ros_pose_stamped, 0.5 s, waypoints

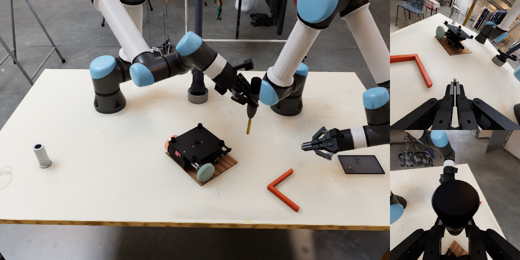R 441 182 310, 14 76 -64, 98 -17 0, 33. L 443 413 102, -16 -90 -41, -91 -3 41, 2. Camera 1334 13 937, -76 -2 -65, -2 100 0
right_pose: {position: {x: 0.4412, y: 0.1824, z: 0.3095}, orientation: {x: -0.692, y: -0.582, z: -0.328, w: 0.274}}
right_gripper: {position: 0.0329}
left_pose: {position: {x: 0.4432, y: 0.4127, z: 0.1024}, orientation: {x: 0.675, y: -0.501, z: 0.241, w: 0.486}}
left_gripper: {position: 0.0018}

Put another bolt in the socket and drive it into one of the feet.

right_pose: {position: {x: 0.4320, y: 0.2569, z: 0.3210}, orientation: {x: -0.693, y: -0.579, z: -0.329, w: 0.277}}
right_gripper: {position: 0.0232}
left_pose: {position: {x: 0.4410, y: 0.3271, z: 0.1187}, orientation: {x: 0.473, y: -0.533, z: 0.439, w: 0.548}}
left_gripper: {position: 0.0001}
